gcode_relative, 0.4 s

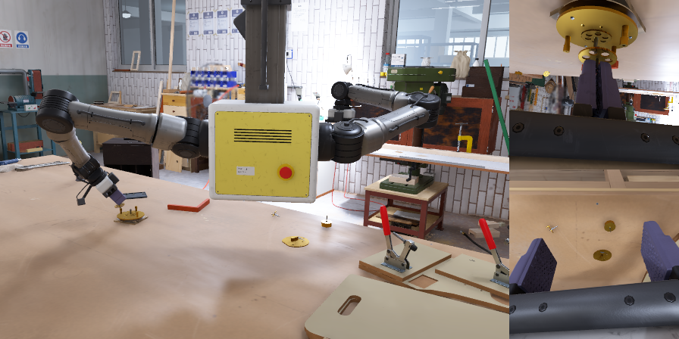R 468 -261 308, -8 3 -100, -34 -94 0, 93. L 236 543 86, 32 -54 -77, 87 50 1, 3. Base. Camera -1278 -87 557, 97 9 -22, 9 -100 1

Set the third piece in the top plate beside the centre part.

T2 G91 G1 X5.7 Y-8.0 Z-15.5 A0.0 B0.0 C0.0 S5.5
